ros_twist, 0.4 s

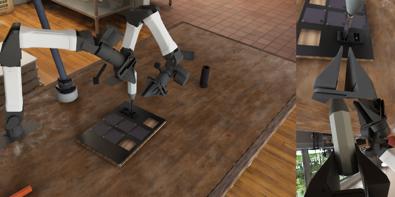R 330 97 202, 45 66 -61, -83 56 -1, 34. L 330 175 87, 0 -87 -50, -100 0 0, 12. Camera 1034 -653 883, -51 62 -60, 75 66 4

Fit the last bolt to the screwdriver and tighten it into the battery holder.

right_twist: {linear: {x: -0.001, y: 0.001, z: -0.001}, angular: {x: -0.01, y: -0.01, z: 0.02}}
right_gripper: {position: 0.024}
left_twist: {linear: {x: 0.000, y: 0.000, z: 0.000}, angular: {x: 0.00, y: 0.00, z: 0.00}}
left_gripper: {position: 0.012}
